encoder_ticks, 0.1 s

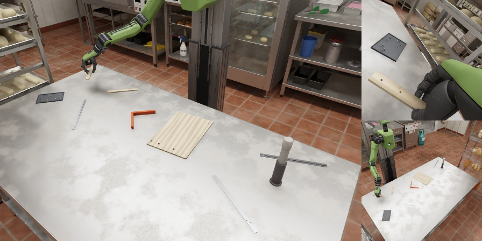R joints 10 31 72 -54 50, 516 -481 91, 6 -5 -100, 67 -74 8, 18, tips 16 30 125, 24 63 125, 7 63 126, -10 41 61. Torso joints 827. Base. Camera 1423 901 845, -65 -48 -59, -60 80 0
2161,2401,2872,1433,2622,18,16,30,125,24,63,125,7,63,126,-10,41,61,827,0,0,2048

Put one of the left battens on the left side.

2167,2395,2871,1432,2613,3,16,36,123,24,60,125,6,59,125,-10,41,61,827,0,0,2054
